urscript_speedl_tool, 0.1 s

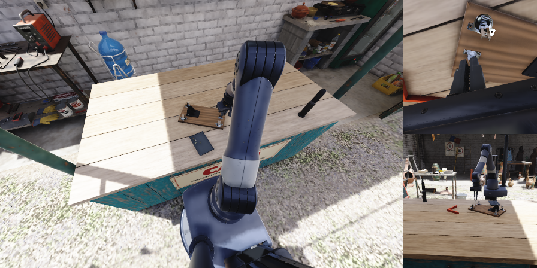R 140 630 591, -7 97 23, -94 1 -34, 5. Base. Camera 1469, 0 82 57, 100 0 0

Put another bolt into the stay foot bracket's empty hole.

speedl(in_tool([0.005, -0.022, 0.065, 0.00, 0.00, 0.00]), a=5)
rq_move(255)
set_base([0.000, 0.000, 0.00])
